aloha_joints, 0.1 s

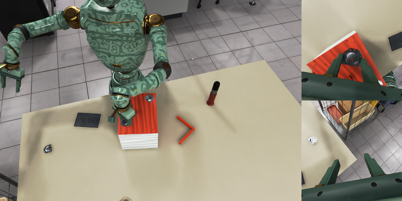R joints 77 68 -51 106 97 -116 -115, 549 -447 294, 45 -26 -85, -3 -96 28, 62. L joints 89 20 -60 63 122 -140 -123, 615 183 249, 0 0 -100, -54 -84 0, 45. Torso joints 293. Base. Camera 1152 419 1219, -57 -11 -82, -17 98 -2
[1.562, 0.352, -1.048, 1.092, 2.137, -2.435, -2.143, 0.41, 1.338, 1.181, -0.885, 1.842, 1.688, -2.019, -2.015, 0.57, 0.293, 0.000, 0.000, 0.000]

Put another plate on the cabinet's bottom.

[1.516, 0.368, -1.037, 1.125, 2.093, -2.404, -2.159, 0.32, 1.337, 1.181, -0.885, 1.842, 1.688, -2.018, -2.015, 0.57, 0.293, 0.000, 0.000, -0.001]
